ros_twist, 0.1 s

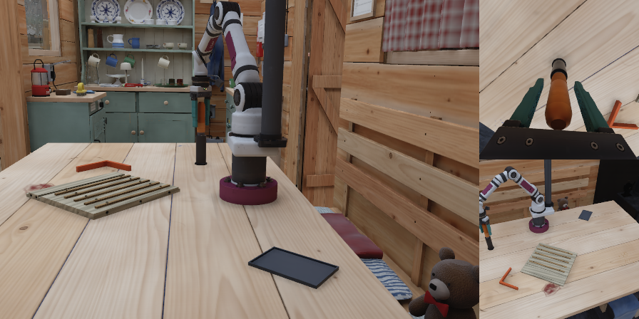R 123 -417 918, 0 0 -100, 67 74 0, 56. Camera 188 1221 1149, -13 -97 -22, -99 12 2

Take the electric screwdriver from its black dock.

twist: {linear: {x: 0.000, y: 0.001, z: -0.004}, angular: {x: 0.00, y: 0.00, z: 0.00}}
gripper: {position: 0.056}
